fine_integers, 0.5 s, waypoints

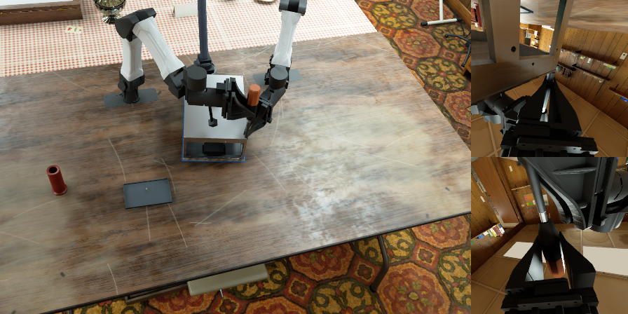R 443 28 1008, 31 95 0, -95 31 -1, 36. L 442 30 903, 64 -76 -11, 76 65 0, 10. Camera 1401 -410 2071, -58 25 -78, 29 95 9
44300,2814,100810,-9832,13313,9657,3579,44208,3038,90291,7233,15617,-6501,1039

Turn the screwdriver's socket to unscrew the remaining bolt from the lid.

44335,2795,100809,-9797,13339,9662,2579,44143,2989,90294,5357,16210,-4846,39
